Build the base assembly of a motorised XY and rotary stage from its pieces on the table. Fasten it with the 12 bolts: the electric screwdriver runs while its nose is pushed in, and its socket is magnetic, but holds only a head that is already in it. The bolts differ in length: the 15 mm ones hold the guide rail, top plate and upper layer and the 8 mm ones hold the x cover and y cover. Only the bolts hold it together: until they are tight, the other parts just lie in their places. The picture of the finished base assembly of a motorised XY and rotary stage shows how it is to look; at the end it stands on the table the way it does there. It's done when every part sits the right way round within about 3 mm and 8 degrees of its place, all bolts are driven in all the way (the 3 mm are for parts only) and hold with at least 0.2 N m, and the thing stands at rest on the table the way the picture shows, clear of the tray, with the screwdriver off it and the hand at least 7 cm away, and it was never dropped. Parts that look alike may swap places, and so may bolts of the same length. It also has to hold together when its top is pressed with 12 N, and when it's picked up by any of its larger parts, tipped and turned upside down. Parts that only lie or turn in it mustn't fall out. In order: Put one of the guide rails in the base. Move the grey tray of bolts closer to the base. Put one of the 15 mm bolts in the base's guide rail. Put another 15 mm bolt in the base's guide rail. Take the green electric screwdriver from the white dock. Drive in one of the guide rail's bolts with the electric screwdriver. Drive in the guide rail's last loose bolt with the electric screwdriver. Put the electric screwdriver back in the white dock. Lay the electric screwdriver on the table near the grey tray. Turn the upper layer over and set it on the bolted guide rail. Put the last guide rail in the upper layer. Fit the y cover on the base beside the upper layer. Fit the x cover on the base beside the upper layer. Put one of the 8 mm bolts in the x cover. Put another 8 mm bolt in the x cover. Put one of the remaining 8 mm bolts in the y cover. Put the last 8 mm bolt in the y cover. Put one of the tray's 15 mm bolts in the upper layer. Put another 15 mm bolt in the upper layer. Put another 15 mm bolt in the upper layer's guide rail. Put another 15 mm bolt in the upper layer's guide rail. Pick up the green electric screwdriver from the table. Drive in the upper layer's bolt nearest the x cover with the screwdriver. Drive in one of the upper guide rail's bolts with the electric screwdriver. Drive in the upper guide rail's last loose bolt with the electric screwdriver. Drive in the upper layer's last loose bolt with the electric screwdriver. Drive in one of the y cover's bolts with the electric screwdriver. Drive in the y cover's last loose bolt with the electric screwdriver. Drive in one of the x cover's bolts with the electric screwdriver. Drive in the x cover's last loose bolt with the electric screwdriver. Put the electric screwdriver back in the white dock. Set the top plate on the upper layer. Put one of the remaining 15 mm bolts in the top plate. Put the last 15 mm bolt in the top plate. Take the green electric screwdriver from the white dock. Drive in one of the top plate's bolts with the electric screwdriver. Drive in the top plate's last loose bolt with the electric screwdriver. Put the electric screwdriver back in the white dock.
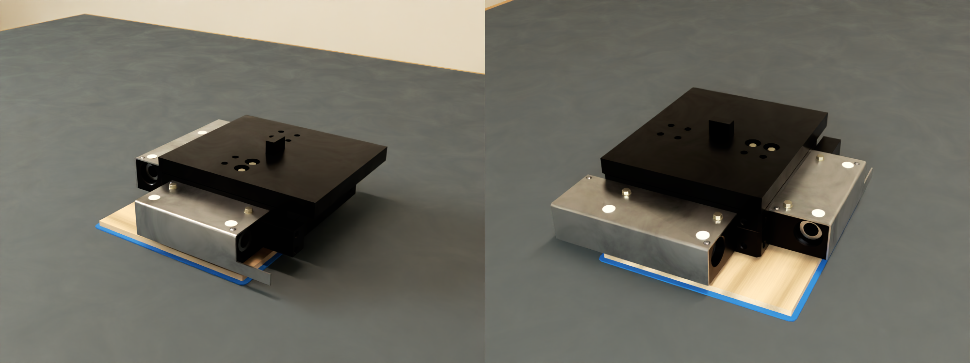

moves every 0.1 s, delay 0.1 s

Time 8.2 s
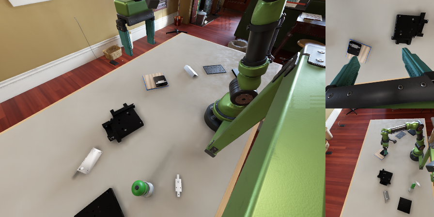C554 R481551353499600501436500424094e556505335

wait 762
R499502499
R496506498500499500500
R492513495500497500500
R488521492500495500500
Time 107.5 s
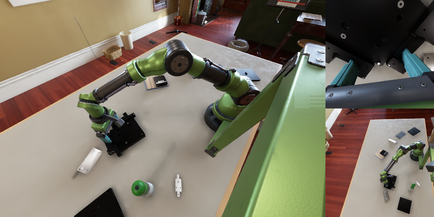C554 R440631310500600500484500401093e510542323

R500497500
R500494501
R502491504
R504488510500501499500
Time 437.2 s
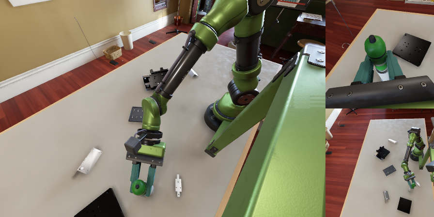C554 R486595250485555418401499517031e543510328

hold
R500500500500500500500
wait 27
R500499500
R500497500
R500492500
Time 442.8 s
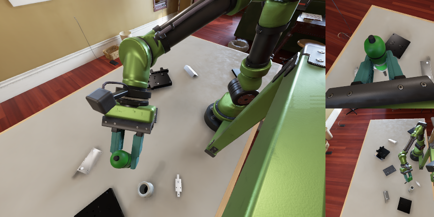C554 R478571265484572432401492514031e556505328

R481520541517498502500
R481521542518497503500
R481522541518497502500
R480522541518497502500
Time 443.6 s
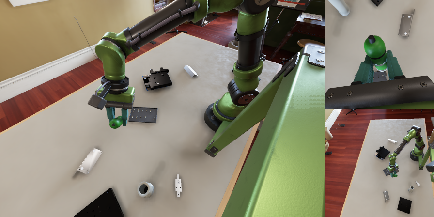C554 R462589300484595474401483499031e544510329

R480521542518497500500
R480522543518496500500
R480523542518496500500
R480522542517497500500
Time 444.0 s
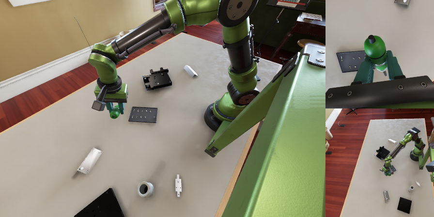C554 R453599319484599500402484489031e534515328

R479521542517497500500
R479521541517496499500
R480522540518497499500
R481522540517497499500
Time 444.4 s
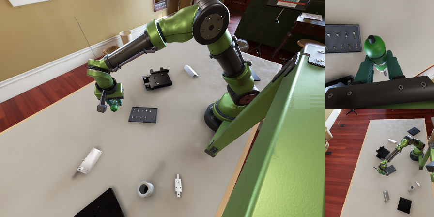C554 R444609338485596525402490481031e524524326

R482521538516497499500
R484520534514497499500
R488518525511498499500
R492517517508499499500
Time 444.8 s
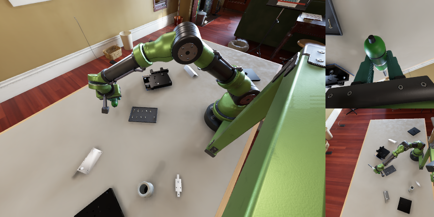C554 R435620356485586548403498474031e513538324

R496515509
R499514504
R500512501
R500510500501500500500
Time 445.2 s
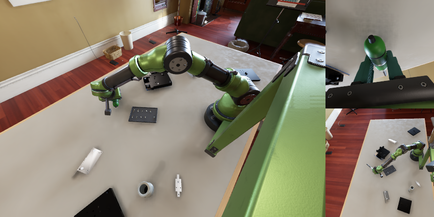C554 R434626359486584552404500474031e510542324

R500508500
R500507499
R500504499
R500503499
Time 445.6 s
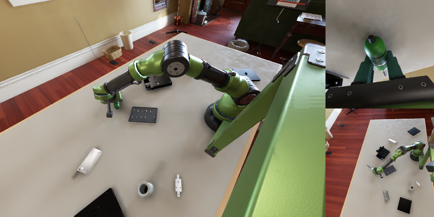C554 R434630360486584553404500474031e509544323

hold
R500500500
hold
hold
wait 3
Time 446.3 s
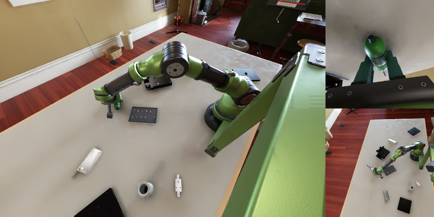C554 R434631359486584553404500474031e509544323

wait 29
R500500500
hold
R500500500
hold
hold
hold
hold
hold
hold
hold
R500500500500500500523
hold
hold
hold
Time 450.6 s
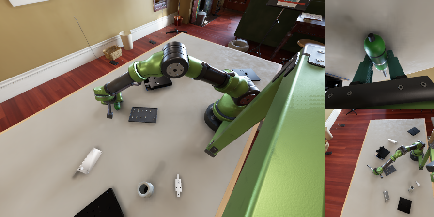C554 R433631359486584553404500474042e509545323

hold
R500501500
hold
hold
R500500500
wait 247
R500499499
R500497498
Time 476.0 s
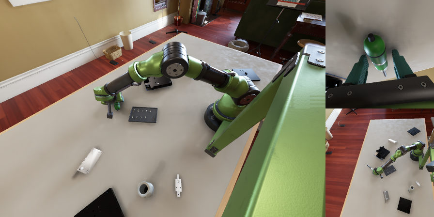C554 R433631359486584553404500474054e509545323

R501493496
R502489493
R502486491
R502485490
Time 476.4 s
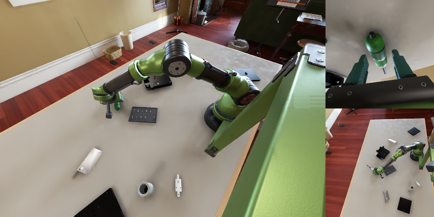C554 R434628357486584553404500474054e510543322

R503485489500499499500
R504486487500498499500
R504489481499496497500
R504493476499492495500
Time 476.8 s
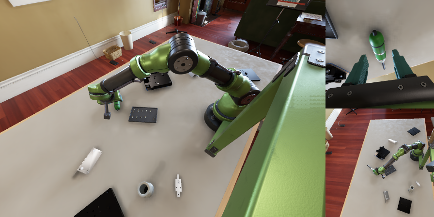C554 R435621351485584552404501471054e513538320

R505497472498489493500
R507499467498487491500
R507501465497486490500
R507501465497485490500
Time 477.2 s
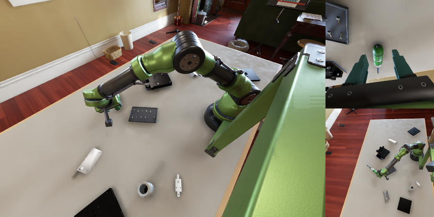C554 R438620338487587548411511455054e515536317

R506501465497485491500
R506501465497484492508
R506501465497484492500
R507502464497484492500
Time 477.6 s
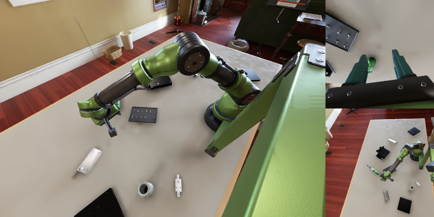C554 R441620323488591541427520434054e516535314

R507502464497485492500
R507501464497485492500e497503501
R506501464496484492500
R506501466496484493500
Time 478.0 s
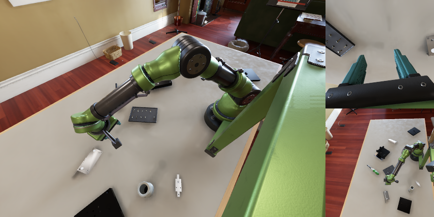C554 R444621305491594533450524417062e516536312

R507501464496483494500
R507501464496483494500e497506497
R507501464497484494500
R506500465497484494500
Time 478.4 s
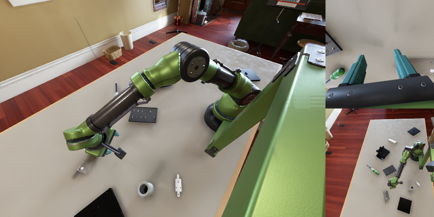C554 R447621291492596526473523407062e515538311

R507501465496483495500e496509496
R507501466495483495500
R506501465496483495500e494512497
R507501463496483496500
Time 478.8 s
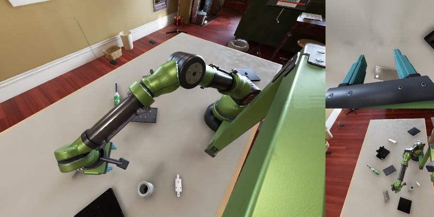C554 R450622275494598519500519402062e514541308

R507502465496484496500e495514493
R507502464495483496500
R506501464495483497500e496517490
R506500463496483497500e496520489
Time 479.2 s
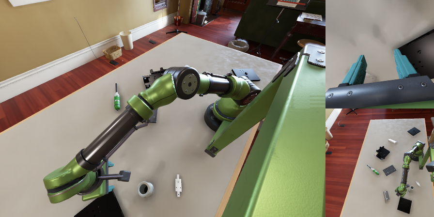C554 R453622259496599511526512404062e512548304

R506501465496483497500
R506502465495483498500e499521484
R506501467495484499500
R506500471496486499500e501521485
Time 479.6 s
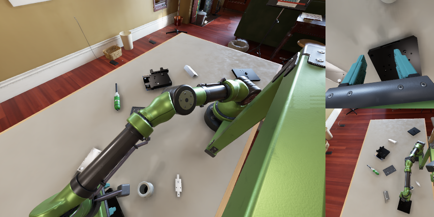C554 R456623243498600504550505414062e511557298

R505499477497489499500e499524489
R503501486498493499500e498523493
R500501494
hold
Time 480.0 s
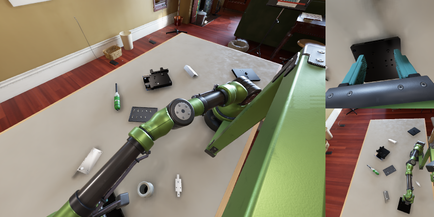C554 R458623235499600500562500422062e511566293

hold
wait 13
R500501500
R501504500
R502508500
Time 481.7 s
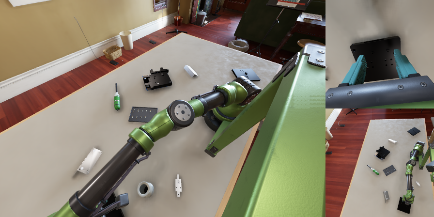C554 R457623235499600500562501422062e511567292

R502512501500501499500
R501514501
R501513500
R501509500
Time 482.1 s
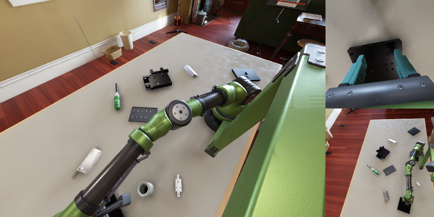C554 R458628235500600500562500421062e510569293

R500505500
R500502500500500500460
R500501500500500500460
R500501500500500500460
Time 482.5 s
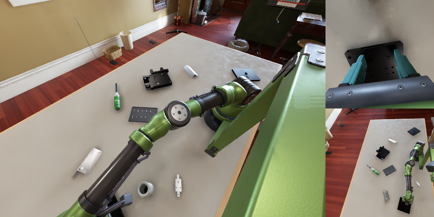C554 R458630235500600500562500421062e509570294

R500501500500500500460
R500501500500500500490
R500501500500500500490
R500501500500500500490
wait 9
Re503490497
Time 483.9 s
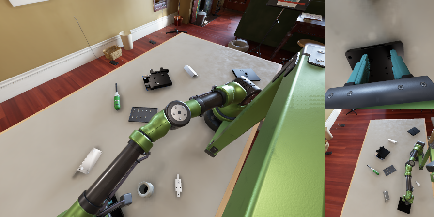C554 R458630235500600500562500421047e509570294

hold
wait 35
R500500500
R500497500
R500493502
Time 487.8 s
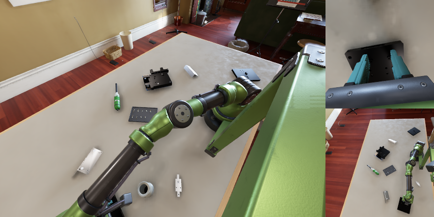C554 R458630235500600500562500421047e510568293

R500487505502499500500
R500482511504498500500
R501479516505497500500
R501479524508496499500
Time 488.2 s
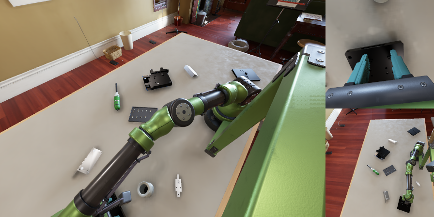C554 R459626238501600503563502422047e511565293

R503479531511494498500
R505480537513493498500
R505482542514493497500
R505484544515492496500
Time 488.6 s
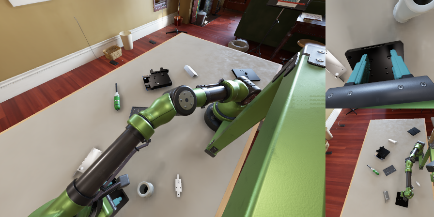C554 R460617251502598519569512429047e511556298

R505486545516492496500e501483513
R506487545516492496500
R505487545516493495500
R505488545516493494500
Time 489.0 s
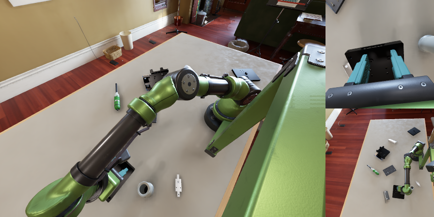C554 R463611271504591542578523442047e511548304

R504490545516493494500
R504490545516493494500
R504490545516494493500
R504490544516494493500e503491508
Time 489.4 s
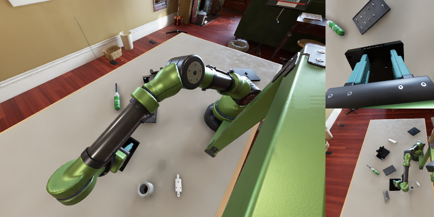C554 R465607291507578563586527457047e514542307

R505490544516494493500
R505491544516495492500
R505491543516495491500
R505491543515495491500
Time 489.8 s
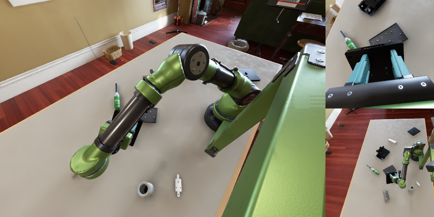C554 R467603310509560580592525471047e515537311

R505492544515496492500
R504493544516497491500
R504494542516497491500
R504496542515497491500e497502507
